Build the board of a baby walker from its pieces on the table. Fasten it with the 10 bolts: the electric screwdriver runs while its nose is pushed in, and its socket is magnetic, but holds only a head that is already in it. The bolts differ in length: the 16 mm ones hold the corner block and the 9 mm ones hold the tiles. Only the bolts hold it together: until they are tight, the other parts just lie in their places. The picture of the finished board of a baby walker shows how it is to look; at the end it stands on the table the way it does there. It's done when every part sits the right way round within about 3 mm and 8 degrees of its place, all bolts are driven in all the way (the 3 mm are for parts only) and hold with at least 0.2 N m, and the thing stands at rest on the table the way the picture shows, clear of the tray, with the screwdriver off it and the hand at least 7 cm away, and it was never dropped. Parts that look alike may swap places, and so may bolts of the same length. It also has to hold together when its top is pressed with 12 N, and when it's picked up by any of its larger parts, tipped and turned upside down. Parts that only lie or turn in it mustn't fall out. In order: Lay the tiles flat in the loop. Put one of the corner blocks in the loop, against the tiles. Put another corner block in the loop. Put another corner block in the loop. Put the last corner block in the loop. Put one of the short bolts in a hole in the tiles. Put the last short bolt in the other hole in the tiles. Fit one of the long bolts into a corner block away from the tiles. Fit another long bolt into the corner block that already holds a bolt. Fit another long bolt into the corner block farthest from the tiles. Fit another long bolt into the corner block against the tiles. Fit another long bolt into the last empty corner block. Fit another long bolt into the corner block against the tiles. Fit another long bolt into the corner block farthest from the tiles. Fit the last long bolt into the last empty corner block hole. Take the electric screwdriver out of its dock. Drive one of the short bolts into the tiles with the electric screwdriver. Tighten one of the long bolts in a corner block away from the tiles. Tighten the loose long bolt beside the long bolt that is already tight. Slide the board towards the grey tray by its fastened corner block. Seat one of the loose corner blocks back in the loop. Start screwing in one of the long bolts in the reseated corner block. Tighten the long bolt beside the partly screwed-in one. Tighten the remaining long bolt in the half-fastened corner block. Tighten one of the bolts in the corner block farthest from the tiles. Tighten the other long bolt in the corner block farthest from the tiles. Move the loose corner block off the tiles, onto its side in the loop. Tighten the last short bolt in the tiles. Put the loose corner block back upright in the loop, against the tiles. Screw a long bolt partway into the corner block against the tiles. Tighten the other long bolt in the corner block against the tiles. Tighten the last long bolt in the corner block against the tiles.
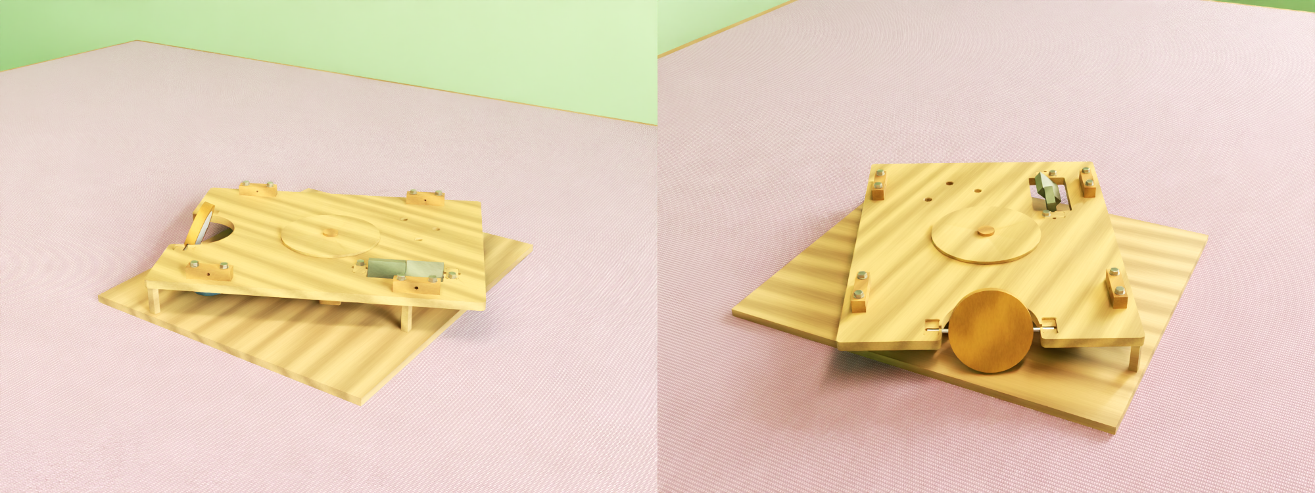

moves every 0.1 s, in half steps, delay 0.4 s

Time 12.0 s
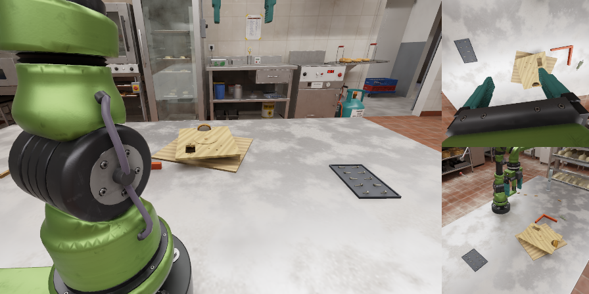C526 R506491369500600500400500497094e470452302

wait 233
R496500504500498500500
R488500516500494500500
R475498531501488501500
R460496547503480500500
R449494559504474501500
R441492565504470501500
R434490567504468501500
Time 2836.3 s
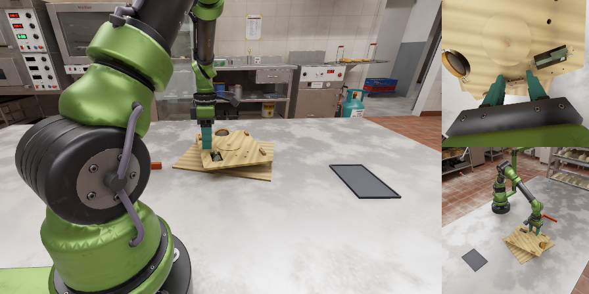C526 R483572397500600499502499400046e490470334

hold
R500498500
hold
hold
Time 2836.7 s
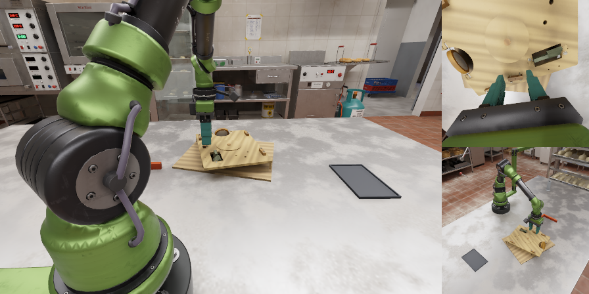C526 R483568397500600499502499400046e489469332

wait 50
R501500499500502500497
R501498499500508500500
R503496494500520500500
R502492489500536500500
R501490484500548500500
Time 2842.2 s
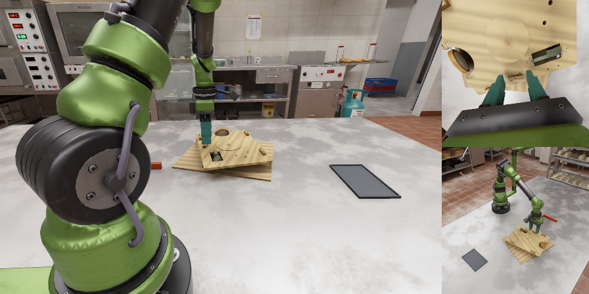C526 R483568397500600499502499400046e489468332

R503490481500558500497
R506494478499562501500
R507494477499564501497
R506496478499564501500
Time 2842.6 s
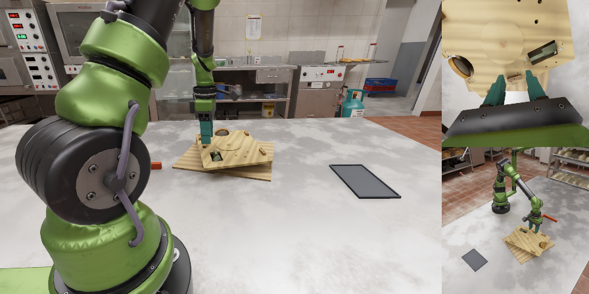C526 R484567395500600499487499401043e488467331

R508496480499566501497
R506496478499566501500
R506496478500564500497
R506498478497564500500
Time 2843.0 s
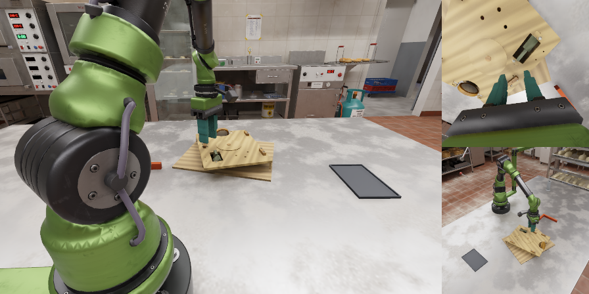C526 R485565391499600499446499416037e485464327

R506498478497564500497
R506500478497566500500
R505502480499566501497
R502502480499564501500
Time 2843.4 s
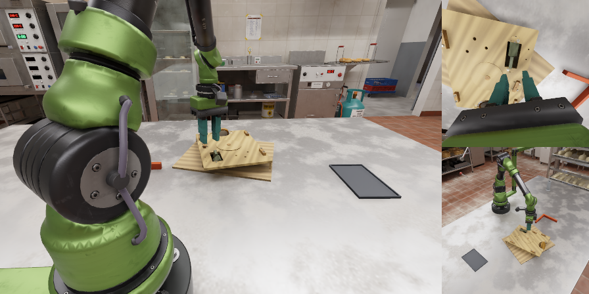C526 R486564387498600500413498451031e482461324

R503502479497564500497
R505502477497564500500
R503504479497564500497
R502504480497564500500
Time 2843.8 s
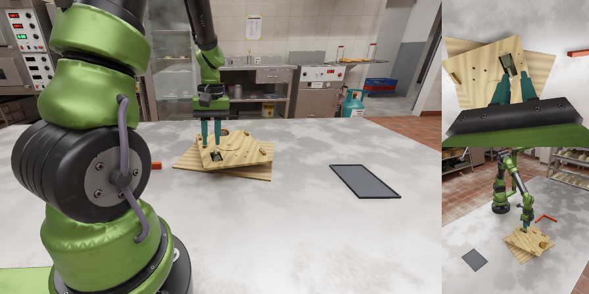C526 R487565382497600499400497498025e479459322

R503504479497566500496
R503504479497566500500
R505508480497564500500
R502512480497562500500
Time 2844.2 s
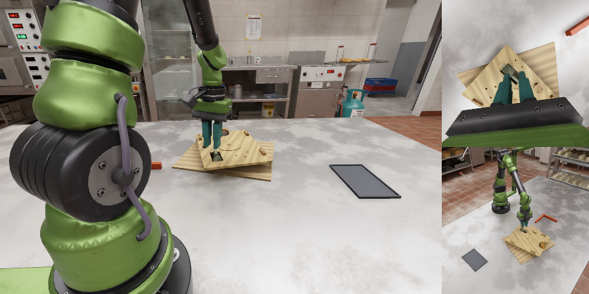C526 R488565377497600499410497544019e477458320

R502512483497558500500
R501510484499548501500
R501508490499532501500
R500506494499518501500
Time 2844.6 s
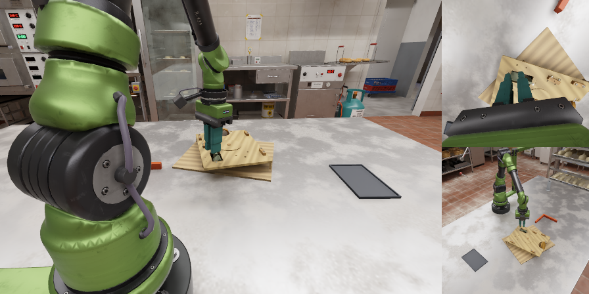C526 R489566373496600499441499580015e475457318

R500502497499508499500
hold
R500500500500500500500
hold
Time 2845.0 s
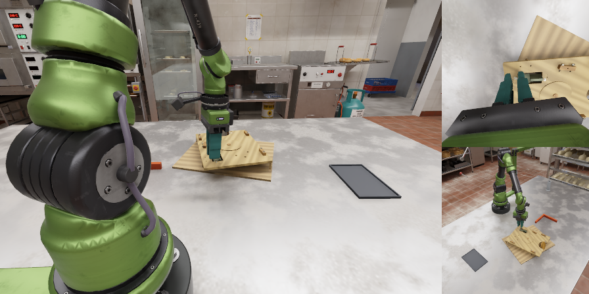C526 R489568370495600499472500596015e474457318

hold
hold
hold
hold
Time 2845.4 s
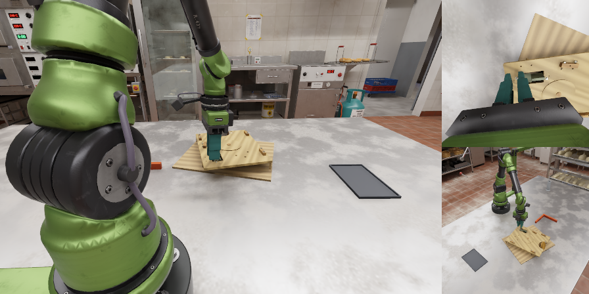C526 R489569369495600498476500597015e473457318

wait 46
R499502501
hold
R497504500
R499506499e508502500
R497508497
hold
hold
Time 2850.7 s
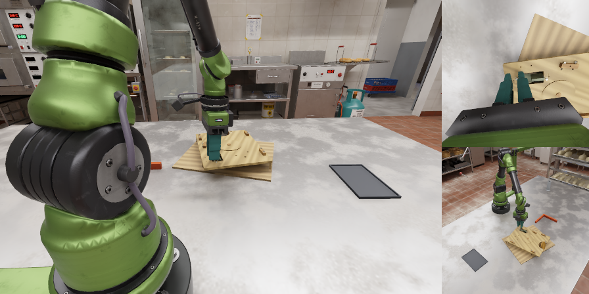C526 R489569370495600498476500597015e474457319

R500502500
hold
hold
hold
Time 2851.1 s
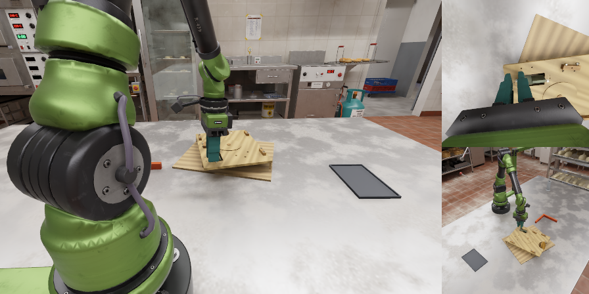C526 R488570369495600498475500597015e475457319

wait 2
R501500499
R503502500
R501504501
R501506501
R500506500
hold
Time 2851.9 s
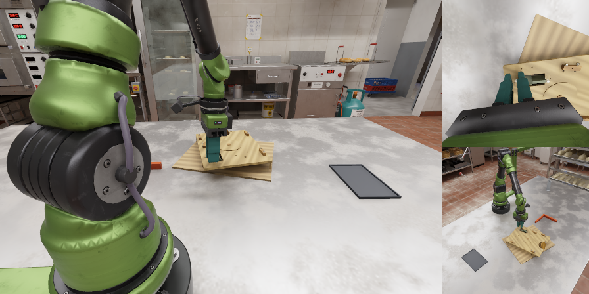C526 R488571369495600498475500597015e475457319

R499504499
hold
R500504500
hold
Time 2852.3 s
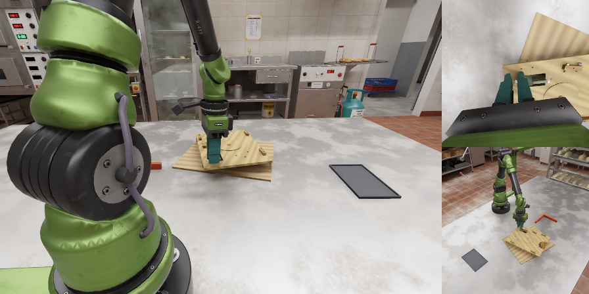C526 R489572369495600498475500597015e475458320

hold
hold
hold
hold
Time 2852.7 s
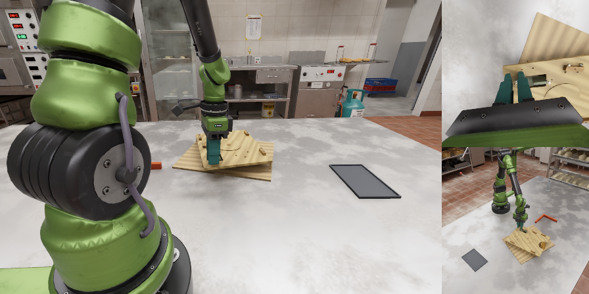C526 R489572369495600498476500597015e475458320

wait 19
R501502501
hold
hold
hold
hold
hold
R500500500500498500497
R500500500500498500508
hold
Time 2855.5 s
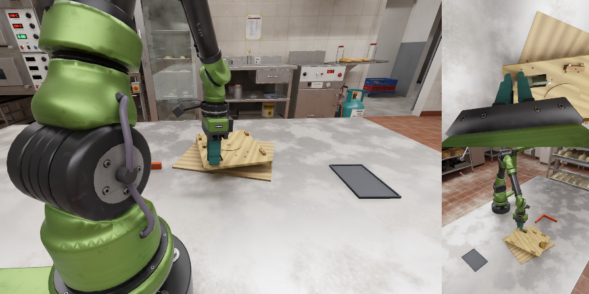C526 R489573369495600498476500597015e475458321

hold
R500500500500500500497
hold
hold
hold
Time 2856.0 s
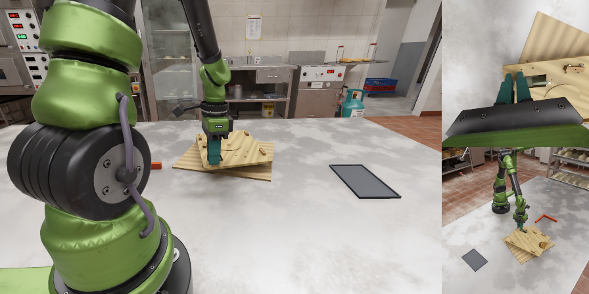C526 R489573369495600498475500597012e476458321

R499500499500502500497
hold
hold
hold
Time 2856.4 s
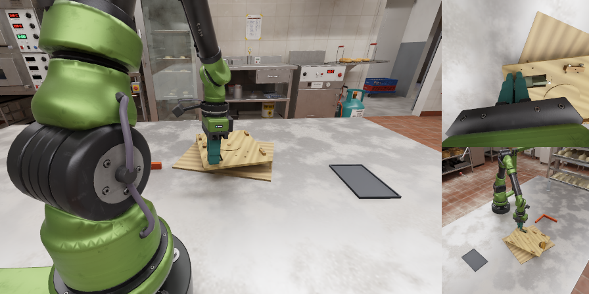C526 R489573369495600498475500597007e476458321

hold
hold
hold
hold
hold
hold
R500500500500500500509
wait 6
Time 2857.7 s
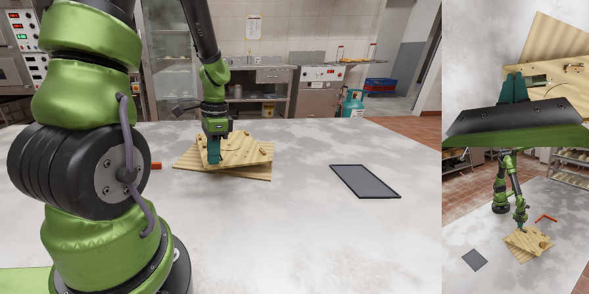C526 R489573369495600499475500597006e475458320

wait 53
R500500500500496500503
R500500497500488500500
R500500497499480501500
R500500497499470501497
R501500499500464500500
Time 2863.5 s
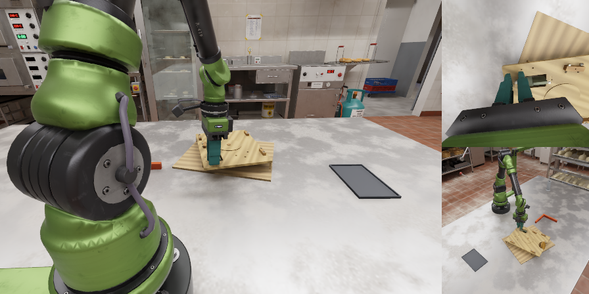C526 R489573369495600499475500597015e475458320

R503500497500462500500
R503500497500462500508
R501500499501462501500
R501498499500462500500
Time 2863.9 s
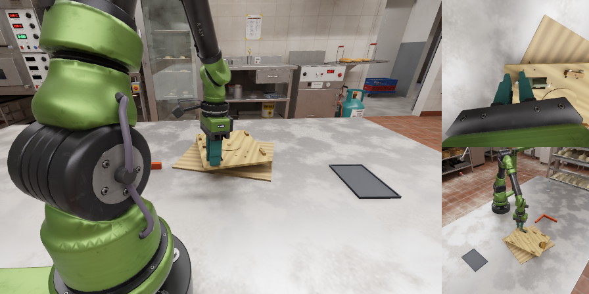C526 R489573369495600497462500592018e476458320

R501498496500464500500
R503500497500464500500
R503502497500462500497
R501500499500462500500
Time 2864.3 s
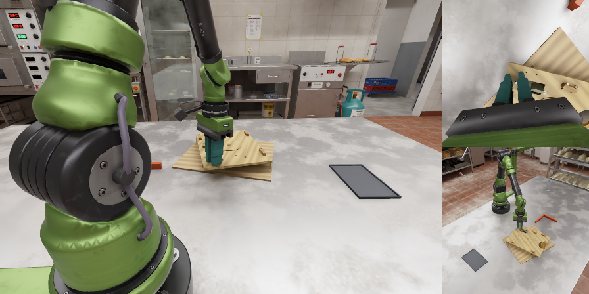C526 R489573368495600497438500578015e477458320

R501500499500462500500
R503500500500462500496
R503500500500464500508
R503500500500464500500
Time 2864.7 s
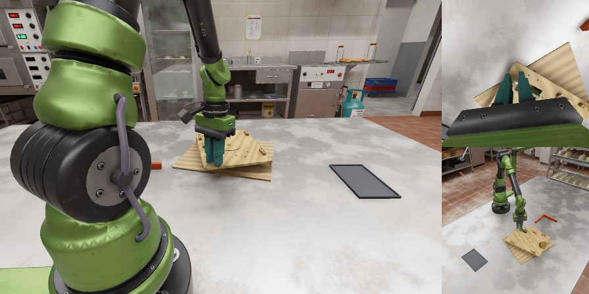C526 R490573368497600495418500558016e478458320

R501500499500462500500
R503500500500462500500
R503500500500464500500
R501500501500466500500
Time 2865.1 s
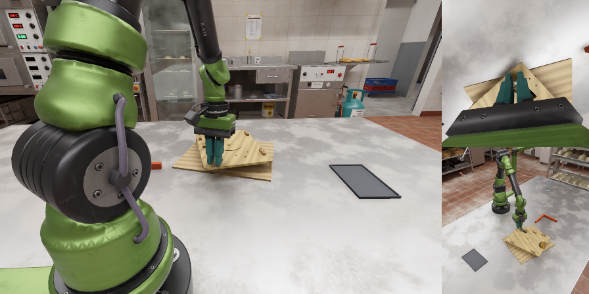C526 R490573368498600495406500533012e479458319

R501500501500474500500
R501500501500484500500
R500500500500492500503
hold
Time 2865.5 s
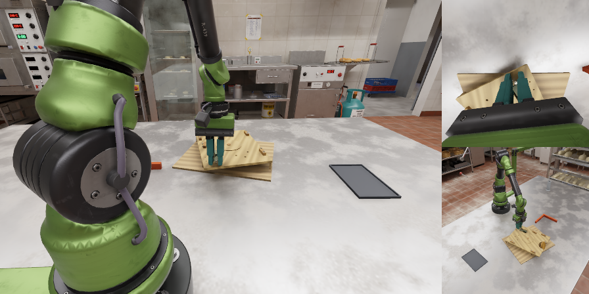C526 R491573368499600494400500506014e480458319

hold
R500500500500500500497
hold
hold
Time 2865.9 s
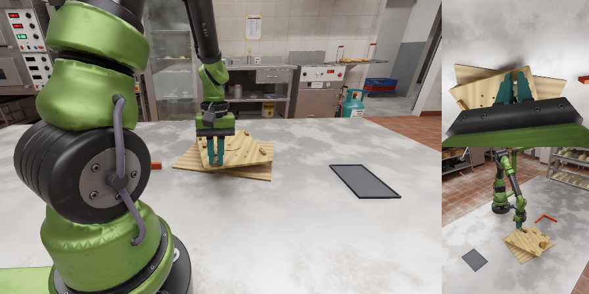C526 R491573368500600494400499492014e480458319

R500500500500500500508
hold
hold
hold
hold
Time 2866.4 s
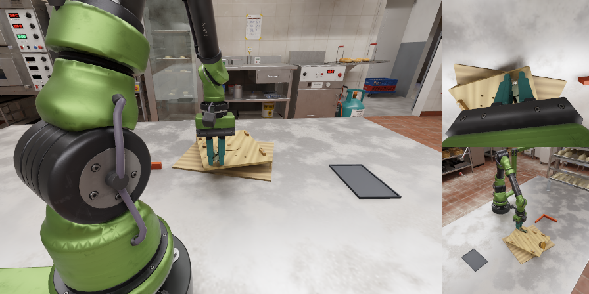C526 R491573368500600494400500492014e480458319

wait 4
R500500500500500500503
hold
hold
R500500500500500500497
R503500500
hold
R501500501500500500508
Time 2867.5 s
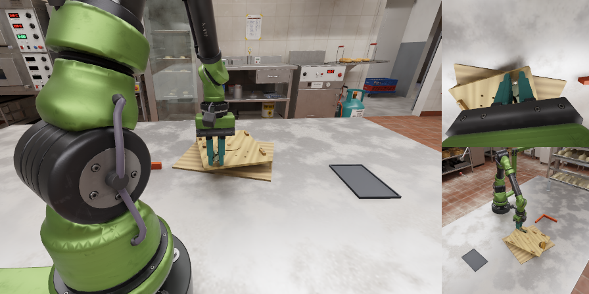C526 R491573368500600494400500492018e480458319

hold
R500500500
hold
R500500500500502500497
hold
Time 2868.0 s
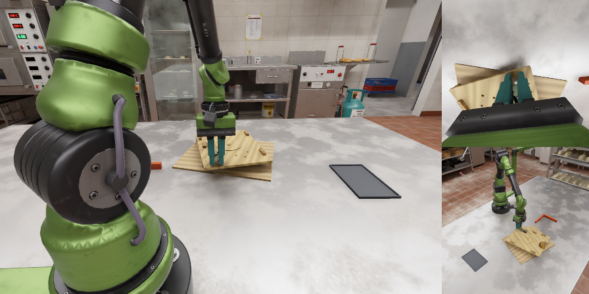C526 R491573368500600494400500492014e480458319

hold
R500500500500500500508
hold
hold
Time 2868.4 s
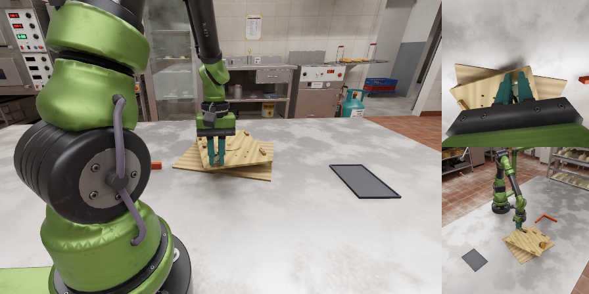C526 R491573368500600494400500492016e480458319

R500500500500498500497
hold
hold
R500500500500500500497
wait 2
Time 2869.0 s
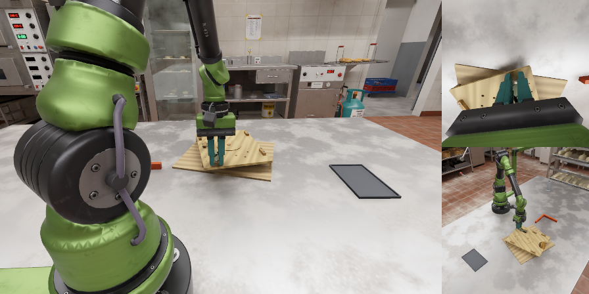C526 R491573368500600494400500492014e480458319

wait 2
R500500500500502500500
R500500500500508500500
R500500500500516500500
R500500500501526499500
R500500500501534499500
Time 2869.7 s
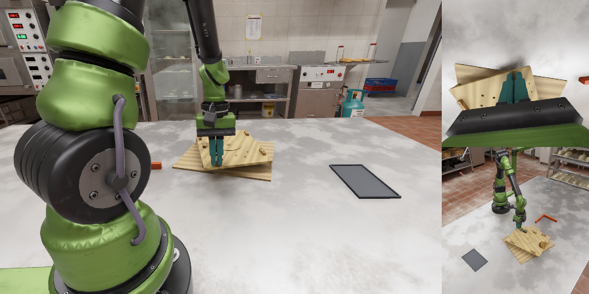C526 R491573368500600494400500492006e480458319

R499500499500538500500
R499500499500538500500
R499502501500538500500
R499502501500538500500
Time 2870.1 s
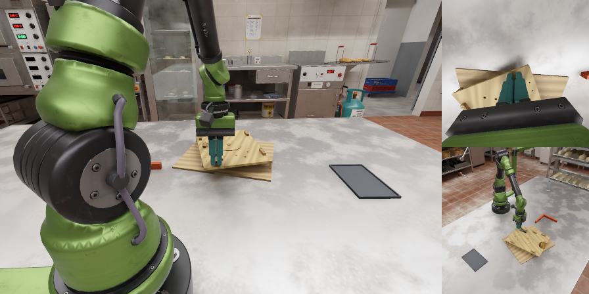C526 R491573368500600495400500503006e480458319

R499500501500538500500
R499500501500538500500
R499500501500538500500
R499500501500538500500
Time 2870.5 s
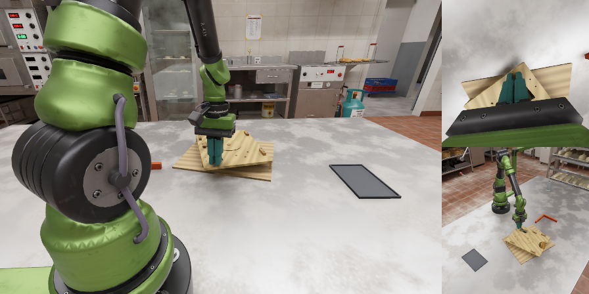C526 R490573368498600495405500531006e479458319

R499500501499538499500
R499500501499536499500
R497500503500536500500
R497500503500538500500
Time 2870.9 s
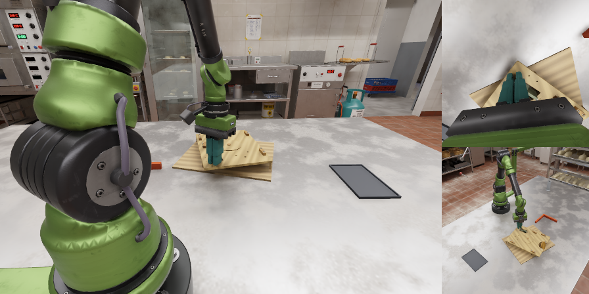C526 R490573368496600496417499556006e478458320

R499500501500538500500
R499502501500538500500
R499502501501536499500
R500502500500536500500
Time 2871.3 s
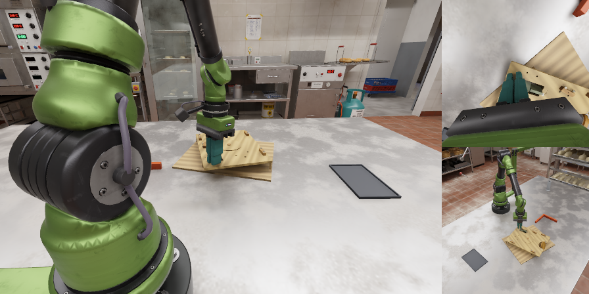C526 R489573369495600496435500576006e477458320

R500500500500530500500e504500498
R500500500500522500506
hold
hold
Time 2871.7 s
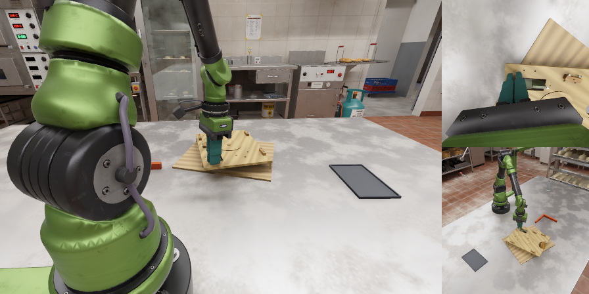C526 R489573369495600498456500590006e475458320

R501502499499500499500
hold
R500500500
hold
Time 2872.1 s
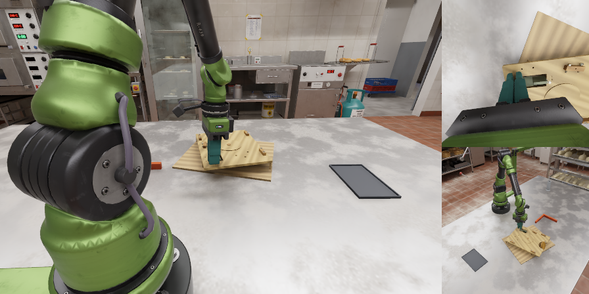C526 R489573369494600499475499597006e476458320

R500500500500492500500
R500498500500484500500
R500498500500474500500
R499500499500466500500
